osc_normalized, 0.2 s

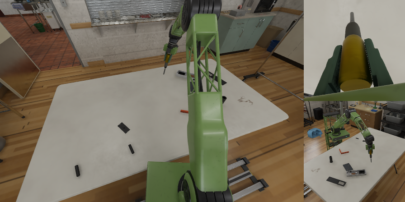R 1001 94 208, -5 19 -98, -51 -85 -14, 34. Base. Head 2 48. Camera 19 197 747, 67 2 -74, 3 -100 0

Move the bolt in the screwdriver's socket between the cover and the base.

[0.000, 0.000, 0.000, 0.000, 0.000, 0.000, 1.00, 0.000, 0.000, 0.000, 0.000, 0.000]
